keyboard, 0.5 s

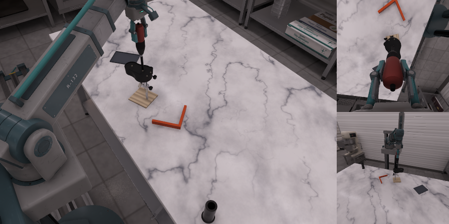R -114 612 913, 1 100 -1, -68 0 -73, 37. Base. Camera 972, 0 76 65, 100 0 0

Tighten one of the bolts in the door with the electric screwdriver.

> d1 w1 k1 j1 x37
